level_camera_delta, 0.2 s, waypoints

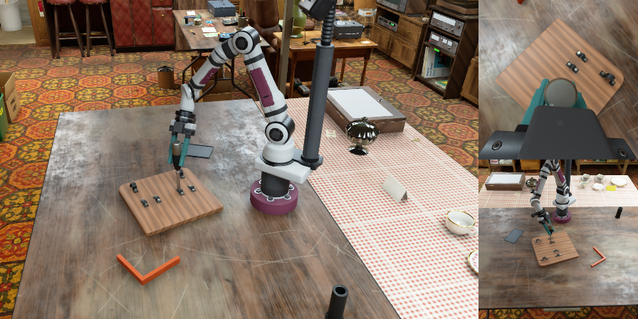R -192 784 1249, -18 86 -47, -94 0 35, 32. Camera 932, 2 52 85, 100 -3 0

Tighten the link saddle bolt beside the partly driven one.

R501503500501500499468
